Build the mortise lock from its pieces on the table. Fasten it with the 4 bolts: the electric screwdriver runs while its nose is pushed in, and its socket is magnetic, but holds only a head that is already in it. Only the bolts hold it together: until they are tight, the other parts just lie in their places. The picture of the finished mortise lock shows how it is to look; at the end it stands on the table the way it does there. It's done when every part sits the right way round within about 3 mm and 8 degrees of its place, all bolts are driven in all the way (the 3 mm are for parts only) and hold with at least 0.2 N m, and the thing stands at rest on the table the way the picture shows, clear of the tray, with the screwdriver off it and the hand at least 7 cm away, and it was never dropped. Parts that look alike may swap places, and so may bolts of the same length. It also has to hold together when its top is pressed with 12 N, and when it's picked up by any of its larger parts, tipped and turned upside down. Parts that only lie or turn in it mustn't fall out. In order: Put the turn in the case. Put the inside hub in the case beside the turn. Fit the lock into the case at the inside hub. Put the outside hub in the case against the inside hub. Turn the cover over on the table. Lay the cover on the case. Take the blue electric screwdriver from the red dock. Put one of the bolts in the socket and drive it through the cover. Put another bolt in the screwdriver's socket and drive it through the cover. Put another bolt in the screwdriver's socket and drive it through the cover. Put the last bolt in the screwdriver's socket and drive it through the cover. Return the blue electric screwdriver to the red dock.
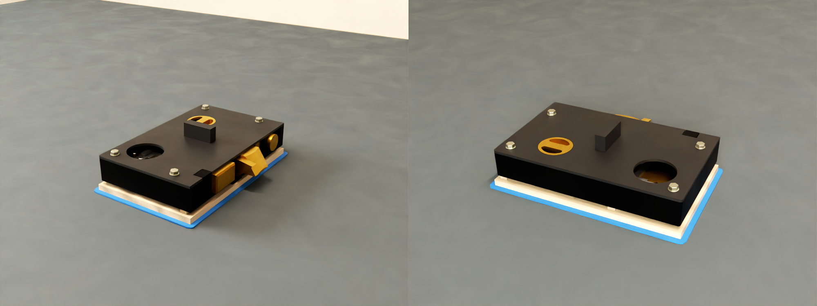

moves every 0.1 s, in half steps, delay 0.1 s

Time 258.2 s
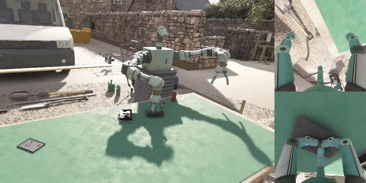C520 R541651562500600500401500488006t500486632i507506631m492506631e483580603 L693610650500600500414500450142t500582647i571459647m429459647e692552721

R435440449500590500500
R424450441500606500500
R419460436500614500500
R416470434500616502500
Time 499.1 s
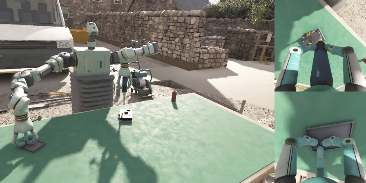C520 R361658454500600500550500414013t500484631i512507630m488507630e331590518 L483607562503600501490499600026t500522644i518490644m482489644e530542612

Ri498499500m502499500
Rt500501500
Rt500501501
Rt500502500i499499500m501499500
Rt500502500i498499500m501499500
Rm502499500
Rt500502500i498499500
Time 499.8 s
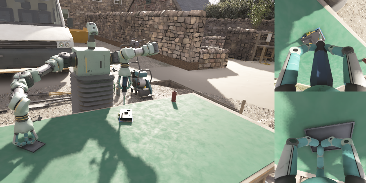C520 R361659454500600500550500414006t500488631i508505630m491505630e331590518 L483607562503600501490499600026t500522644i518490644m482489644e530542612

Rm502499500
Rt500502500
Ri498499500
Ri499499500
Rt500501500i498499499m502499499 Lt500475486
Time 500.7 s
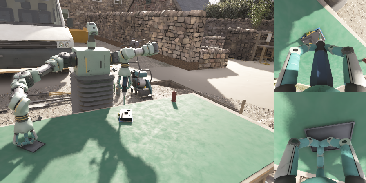C520 R361658454500600500550500414001t500491631i507504630m493504630e331590518 L483607562503600501490499600026t500522644i518490644m482489644e530542612

Rm503499499
Rt500501500
Ri497499499
hold
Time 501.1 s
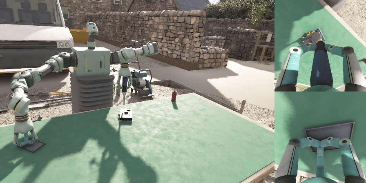C520 R361658454500600500550500414001t500491631i507504631m493504631e331590518 L483607562503600501490499600026t500522644i518490644m482489644e530542612

Rm503498499
Rt500502499 Lm533520473
hold
hold
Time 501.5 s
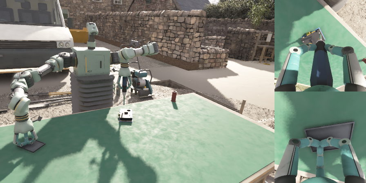C520 R361658454500600500550500414000t500491631i507503631m493503631e331590518 L483607562503600501490499600026t500522644i518490644m482490644e530542612

hold
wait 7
R505496505
R508498511
R513498516
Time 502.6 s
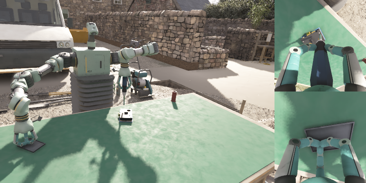C520 R362658454500600500550500414000t500491631i507503631m493503631e331590518 L483607562503600501490499600026t500522644i518490644m482490644e530542612

R514500522
R514500520
R511500516t500501500i498499500m501500499
Rt500500501i500501501m499501501
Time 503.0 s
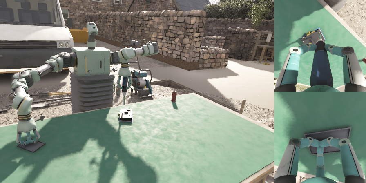C520 R364658457500600500550499414000t500491631i507503631m493503631e330591518 L483607563503600501490499600026t500522644i518490644m482490644e530542612

Rt500495501i505503501m495503501
Ri505503501
hold
Rt500499500
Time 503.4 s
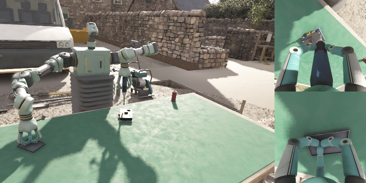C520 R365659457500600500550500414008t500487632i510506632m490505631e329591518 L483607562503600501490499600026t500522644i518490644m482490644e530542612

Rt500498500i503502500m496502501 Lm533519473
Rt500498500m496503501
Rm496503502
Rm497502502
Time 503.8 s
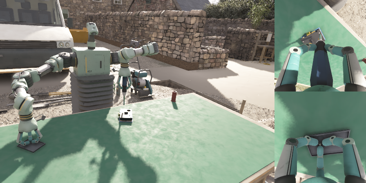C520 R365659457500600500550500414015t500485632i513508632m487508632e329591519 L483607562503600501490499600026t500522644i518490644m482489644e530542612

Ri500500501
R498496500
R498494498m501499499 Lt499475486
R495492493 Lt499475486
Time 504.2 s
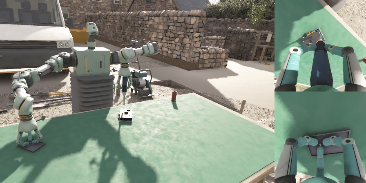C520 R364659457500600500550500414017t500484632i514508633m485509633e330591518 L483607562503600501490499600026t500522644i518490644m482489644e530542612

R494490491 Lt499475486
R495492493m501500500 Lt499475486
R497494496 Lt499475486
Lt499475486
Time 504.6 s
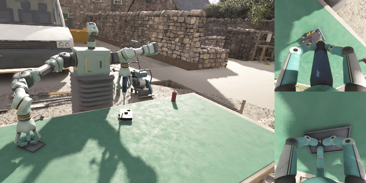C520 R363658455500600500550500414016t500484632i514508633m486508632e331590518 L483607562503600501490499600026t500522644i518490644m482489644e530542612

Lt499475486
R500494502 Lt499475486
Lt499475486
Lt499475486
Lt499475486
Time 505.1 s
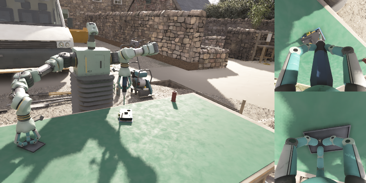C520 R363658455500600500550500414016t500484632i514508633m486508633e331590518 L483607562503600501490499600026t500522644i518490644m482489644e530542612

Lt499475486
Lt499475486
Lt499475486
Lt499475486
Lt499475486
Lt499475486
Lt499475486
Lt499475486
Lt499475486
Lt499475486
Lt499475486
Lt499475486
Lt499475486
Lt499475486
Lt499475486
Lt499475486
Lt499475486
Lt499475486
Lt499475486
R501498504500498500500 Lt499475486
R501498504500492500500 Lt499475486
R501500504498486500500 Lt499475486
R501500504498482500500 Lt499475486
R499502504498486500500 Lt499475486
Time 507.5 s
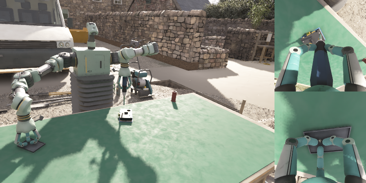C520 R363659455500600499556499417016t500484632i514508633m486508633e331590518 L483607562503600501490499600026t500522644i518490644m482489644e530542612

R499504504500492500500 Lt499475486
R499504504 Lt499475486
R500502502 Lt499475486
Ri501500500 Lt499475486
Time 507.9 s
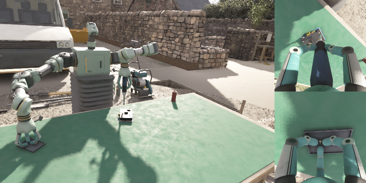C520 R363659455500600499559499419015t500484632i513508632m486508632e331591518 L483607563503600501490499600026t500522644i518490644m482489644e530542612

Lt499475486
Lt499475486
Rt500499501 Lt499475486
Rm499500501 Lt499475486i467518474
Ri501501501 Lt499475486
Lt499475486
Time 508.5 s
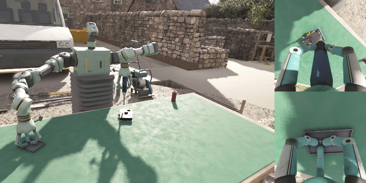C520 R363659455500600499559499419015t500484632i514507632m487508632e331591518 L483607563503600501490499600026t500522644i518491644m482489644e530542612

R501502504 Lt499475486
R501504504 Lt499475486
Lt499475486m533520472
Lt499475486
Rm498500501 Lt499475486
Rt500499502i501502502 Lt499475486
Lt499475486
Rt500498502m498500502 Lt499475486
Rt500499500i500501500m500500501 Lt499475486
Rt500502499i497498498m503498498 Lt499475486
Rt500504497i494497496m506497496 Lt499475486
Rt500505498i493496496m507496496 Lt499475486
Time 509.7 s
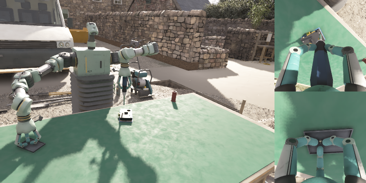C520 R363660455500600499559499419013t500486631i512507631m488507631e331591518 L483607563503600501490499600026t500522644i518491644m482489644e530542612

Lt499475486
Rt500502500 Lt499475486
Rt500502501i498499500m502499500 Lt499475486
Rm502499500 Lt499475486
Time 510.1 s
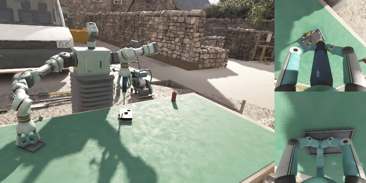C520 R363660455500600499559499419002t500490629i508504629m493504628e331591518 L483607562503600501490499600026t500522644i518491644m482489644e530542612

Lt499475486i467517475
Rt500500501i499499500m501500500 Lt499475486
Lt499475486
Rm501500500 Lt499475486
